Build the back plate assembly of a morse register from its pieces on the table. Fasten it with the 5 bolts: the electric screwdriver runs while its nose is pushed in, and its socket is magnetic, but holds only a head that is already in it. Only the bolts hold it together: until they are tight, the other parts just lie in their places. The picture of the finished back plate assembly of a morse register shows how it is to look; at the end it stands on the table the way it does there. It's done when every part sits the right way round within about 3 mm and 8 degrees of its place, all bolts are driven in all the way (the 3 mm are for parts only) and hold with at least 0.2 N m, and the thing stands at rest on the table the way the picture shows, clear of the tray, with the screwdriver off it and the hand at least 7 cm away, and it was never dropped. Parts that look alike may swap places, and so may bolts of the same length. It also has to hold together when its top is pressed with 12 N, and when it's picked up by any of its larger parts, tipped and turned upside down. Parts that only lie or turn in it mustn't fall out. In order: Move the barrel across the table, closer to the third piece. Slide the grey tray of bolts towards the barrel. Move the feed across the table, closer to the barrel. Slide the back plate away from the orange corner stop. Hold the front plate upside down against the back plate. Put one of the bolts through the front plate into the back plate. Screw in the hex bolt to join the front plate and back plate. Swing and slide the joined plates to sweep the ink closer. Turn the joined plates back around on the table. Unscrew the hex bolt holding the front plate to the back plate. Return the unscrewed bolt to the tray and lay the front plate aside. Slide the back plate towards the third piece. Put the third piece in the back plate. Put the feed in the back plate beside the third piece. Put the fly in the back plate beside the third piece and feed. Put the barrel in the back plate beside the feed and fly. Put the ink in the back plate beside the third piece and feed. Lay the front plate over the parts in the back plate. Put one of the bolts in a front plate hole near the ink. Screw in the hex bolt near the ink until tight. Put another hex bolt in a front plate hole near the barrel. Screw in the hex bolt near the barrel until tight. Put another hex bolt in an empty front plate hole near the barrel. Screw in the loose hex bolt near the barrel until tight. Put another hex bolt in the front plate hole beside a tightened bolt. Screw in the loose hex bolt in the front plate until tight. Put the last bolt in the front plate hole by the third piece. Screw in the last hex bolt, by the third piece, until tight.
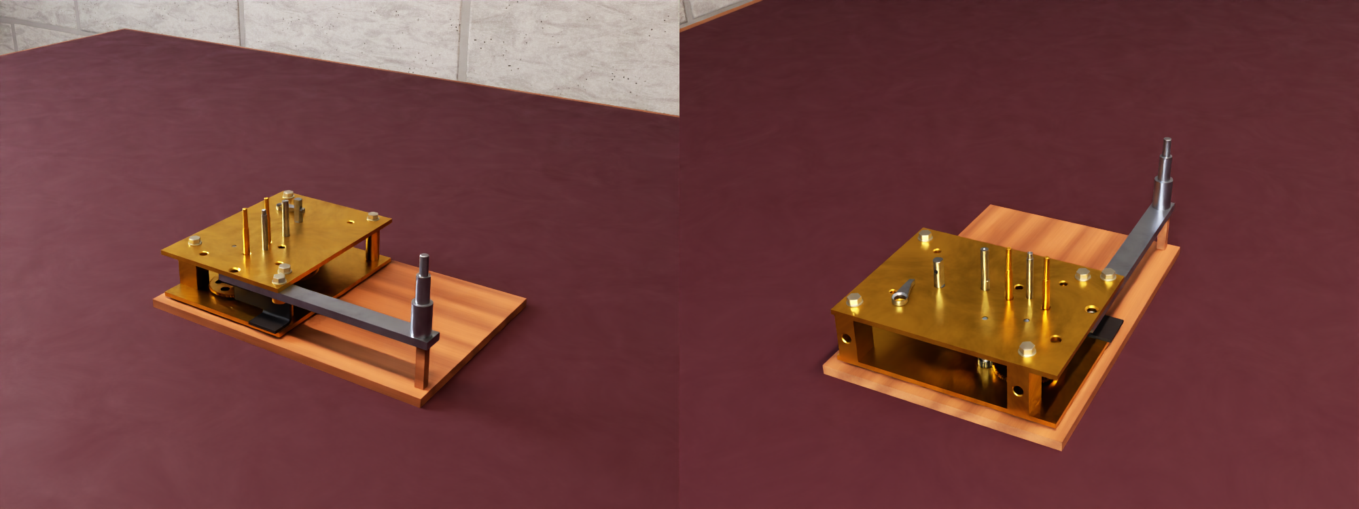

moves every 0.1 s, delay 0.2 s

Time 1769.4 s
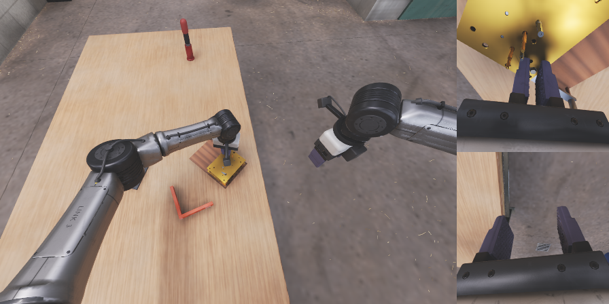C562 R563606304500600500590500543060e630553258 L496662338499600500400499505012e430598293 E502562

L501501500500441500500
L501501500500441500500e501507497
L500500500500442500500
L500499500501442500497
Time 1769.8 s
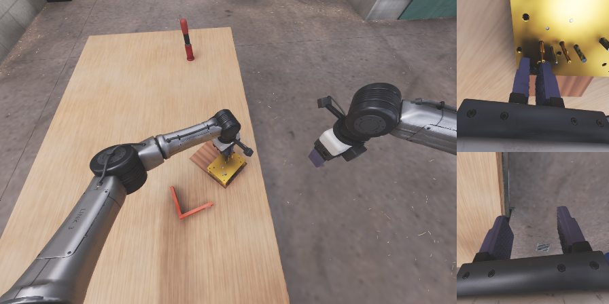C562 R563606304500600500590500543060e630553258 L496662339500600499432499427012e431602291 E502562

L500500500500458500497
L500501500500482500505
hold
hold
